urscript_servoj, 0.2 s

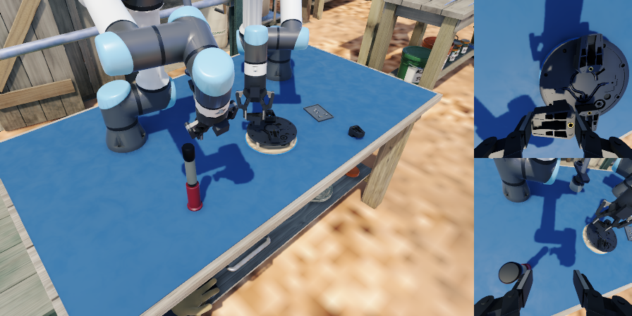R joints -14 12 85 65 81 -7, 528 -358 278, -45 28 -85, 22 96 20, 60. L joints 43 14 112 135 91 -2, 382 -54 123, 12 -10 -99, 70 71 2, 56. Camera 1108 -781 788, -57 50 -65, 66 75 0
servoj([-0.2408, 0.2097, 1.4786, 1.1403, 1.4072, -0.1196]) # right
rq_move(76) # right
servoj([0.7447, 0.2477, 1.9543, 2.3613, 1.5850, -0.0380]) # left
rq_move(88) # left

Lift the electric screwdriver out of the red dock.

servoj([-0.2767, -0.0348, 1.7216, 1.4891, 1.5112, -0.2390]) # right
servoj([0.7342, 0.2990, 1.9094, 2.2283, 1.5650, 0.0583]) # left
rq_move(117) # left
